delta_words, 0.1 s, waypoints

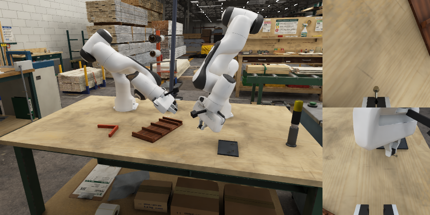R 66 384 1114, 75 63 -20, -26 0 -97, 18. L 199 446 1033, -41 91 10, -42 -29 86, 2. Camera 538, -1 31 95, 100 2 0

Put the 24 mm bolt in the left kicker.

R right 0 tipaway 0 L left 18 up 4 away 13 tipnear 3 cw 9 tipleft 6 close 1
